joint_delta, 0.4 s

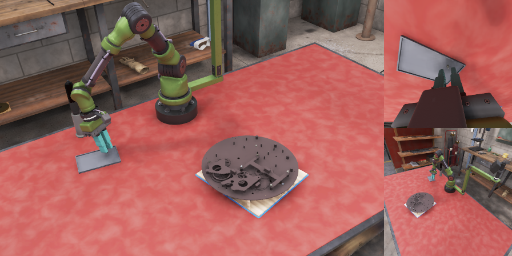R joints 51 32 -39 119 27 60 15, 88 -333 32, 22 12 -97, -51 86 -1, 17. Camera 1238 -579 917, -72 37 -59, 50 87 -6

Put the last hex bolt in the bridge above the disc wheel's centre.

R504508504511525483502500
